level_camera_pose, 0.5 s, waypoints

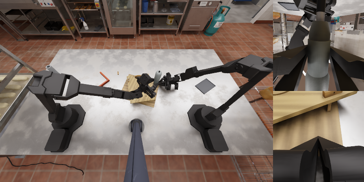R 179 633 437, -73 67 17, 23 1 97, 0. L 128 472 344, 80 15 58, -58 -2 81, 29. Head 0 60. Camera 1412, 0 87 50, 100 0 0
R545658359427567517523501597000 L532618336580515558442498581029 E500500

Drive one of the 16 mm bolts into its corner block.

L532618336580515558442498581019
